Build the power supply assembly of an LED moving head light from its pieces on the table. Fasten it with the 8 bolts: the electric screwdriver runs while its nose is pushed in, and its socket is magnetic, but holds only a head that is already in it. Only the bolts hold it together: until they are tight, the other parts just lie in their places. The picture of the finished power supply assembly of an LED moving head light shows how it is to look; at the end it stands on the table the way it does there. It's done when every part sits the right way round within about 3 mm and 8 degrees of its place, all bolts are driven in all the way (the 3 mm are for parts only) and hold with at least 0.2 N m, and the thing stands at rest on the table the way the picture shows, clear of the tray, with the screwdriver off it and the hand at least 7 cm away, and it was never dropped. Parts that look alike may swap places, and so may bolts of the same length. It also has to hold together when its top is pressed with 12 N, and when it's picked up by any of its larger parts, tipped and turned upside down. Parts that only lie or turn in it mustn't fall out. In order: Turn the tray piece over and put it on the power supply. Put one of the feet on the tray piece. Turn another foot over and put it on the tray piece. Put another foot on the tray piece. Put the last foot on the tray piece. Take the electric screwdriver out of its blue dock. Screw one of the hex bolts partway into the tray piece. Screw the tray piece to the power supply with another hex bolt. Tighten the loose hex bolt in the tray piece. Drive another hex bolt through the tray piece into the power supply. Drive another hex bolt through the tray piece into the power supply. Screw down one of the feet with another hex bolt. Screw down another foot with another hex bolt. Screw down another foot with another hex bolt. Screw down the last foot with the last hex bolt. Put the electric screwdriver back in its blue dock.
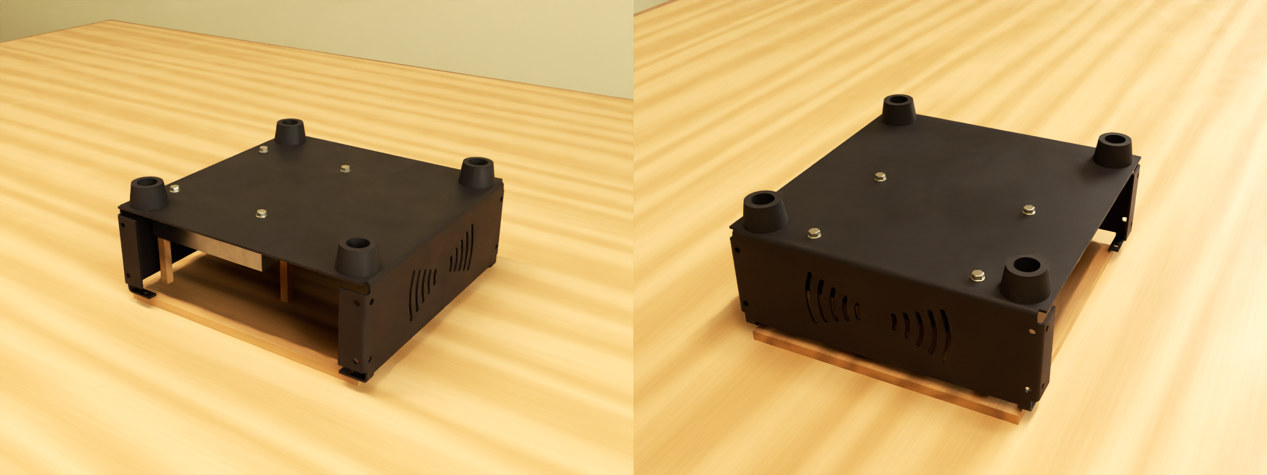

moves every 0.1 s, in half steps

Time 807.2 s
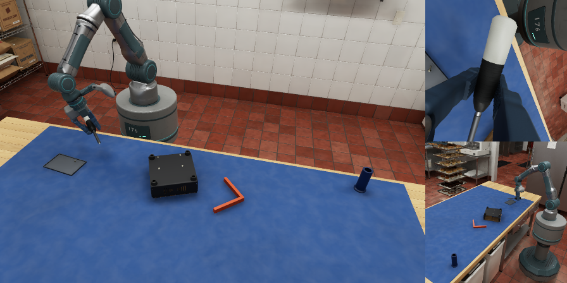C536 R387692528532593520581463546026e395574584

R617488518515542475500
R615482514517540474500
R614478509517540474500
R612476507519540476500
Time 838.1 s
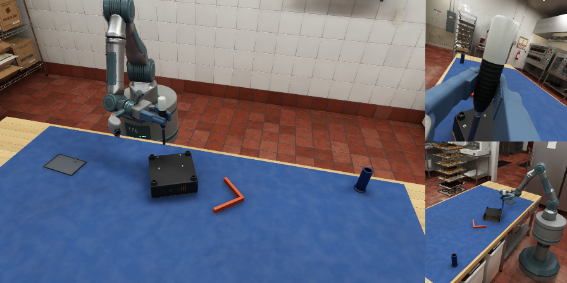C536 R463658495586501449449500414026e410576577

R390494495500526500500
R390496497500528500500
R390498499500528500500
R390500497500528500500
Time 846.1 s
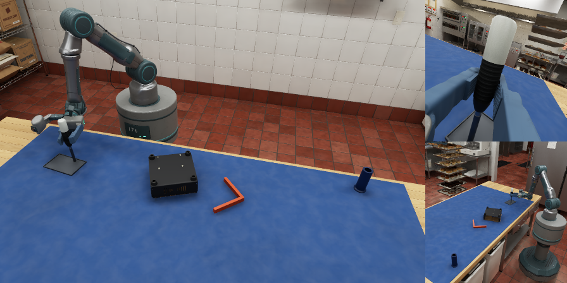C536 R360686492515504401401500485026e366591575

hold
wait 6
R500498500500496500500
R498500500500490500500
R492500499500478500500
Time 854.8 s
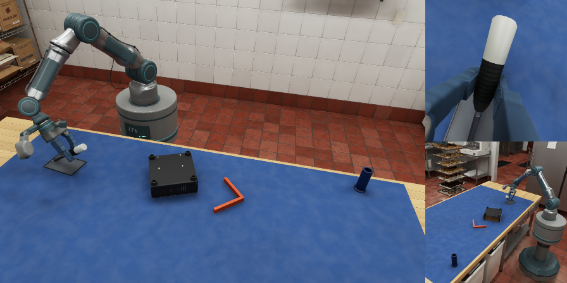C536 R368705489553582479469496405026e374594566

R496496504
R498498504
R498498502
hold
hold
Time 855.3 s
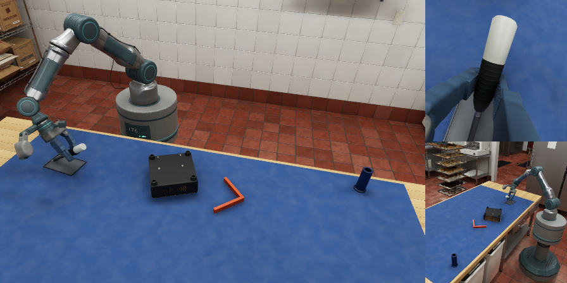C536 R368705489553582480469496405026e373594566

hold
hold
R498498504498500500500
hold
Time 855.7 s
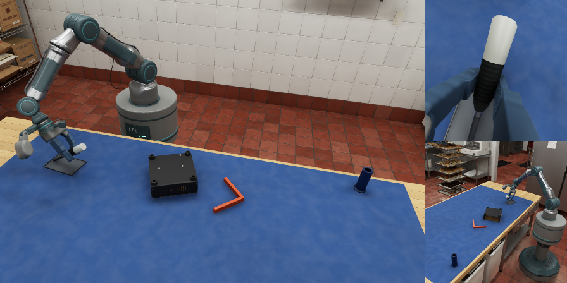C536 R368705489553582479469496405026e373594566

hold
R500498502
hold
hold
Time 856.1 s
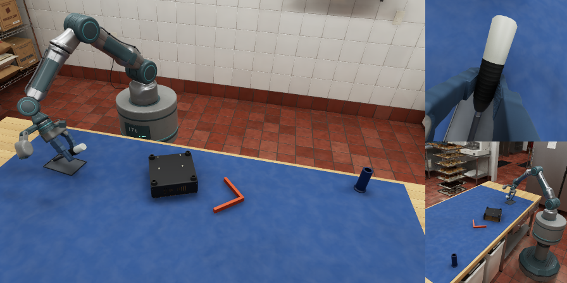C536 R368705489553582479469496405026e374594566

R500500502500500502500
R502508502503500508500
R504514500505500515500
R506518501504500520500
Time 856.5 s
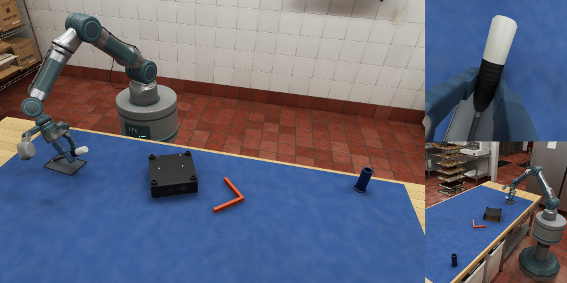C536 R368708489547586481469496405026e376593565

R504520500504500520500
R504522500506500523500
R504522500506500521500
R502520502506500519500
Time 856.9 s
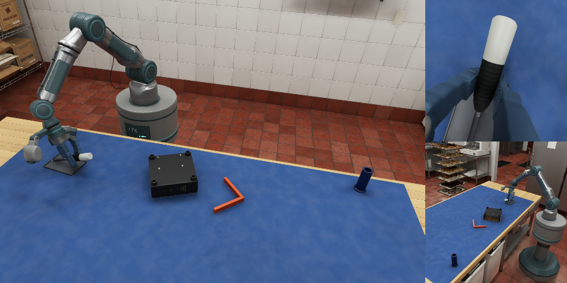C536 R369712488534593484470495405026e381592564

R502514502504500517500
R500506502
R502498502
R508494501
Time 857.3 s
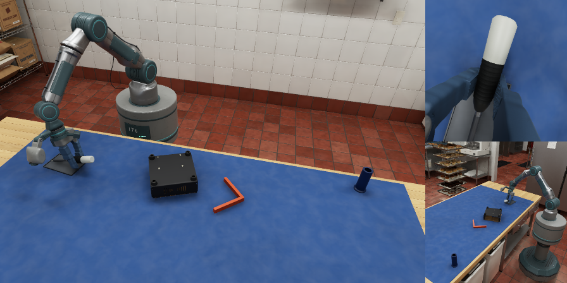C536 R370715488527595486470495405026e383592563

R514492497
R523492494
R525492494
hold
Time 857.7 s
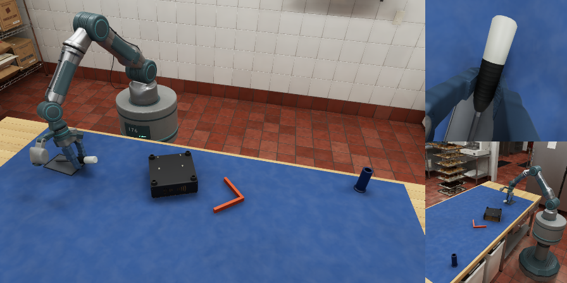C536 R374714487527595486470495405026e385591563

hold
R502498502
hold
R502496502
hold
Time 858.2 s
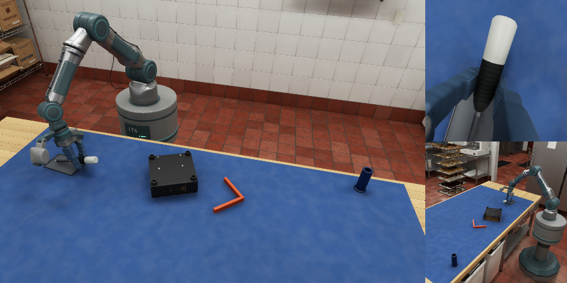C536 R374714487527595486470495405026e385591563

hold
hold
hold
hold
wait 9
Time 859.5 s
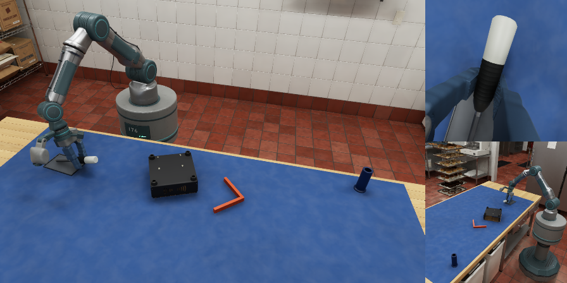C536 R374714487527595486470495405026e385591563

hold
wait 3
R502486500
R504462500
R506434501
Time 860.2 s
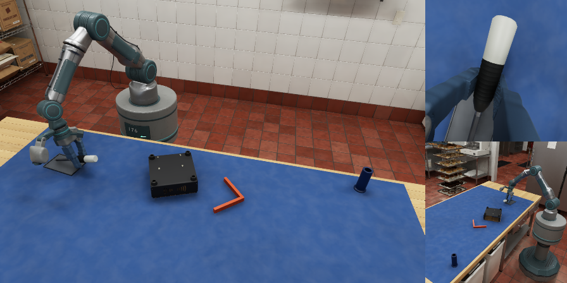C536 R374712487527595486470495405026e386590564

R504408500
R508396499
R520392496500498496500
R543402492499496490500
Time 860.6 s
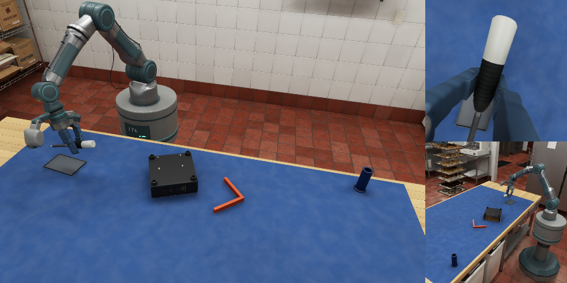C536 R376691486528595486470495405026e390582572

R572422487496494481500
R592444483494494475500
R600460484495494473500
R600468486495494471500
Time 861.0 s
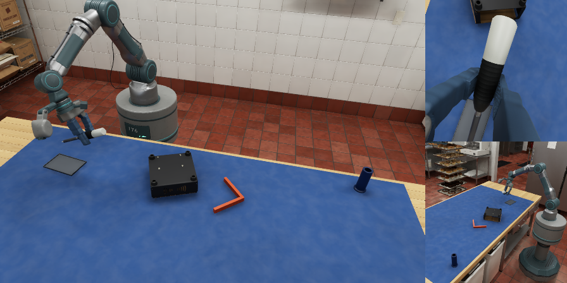C536 R394678483542589484474496404026e394580574

R600470488495496471500
R596470487495496471500
R594468487493496473500
R592468487493496473500
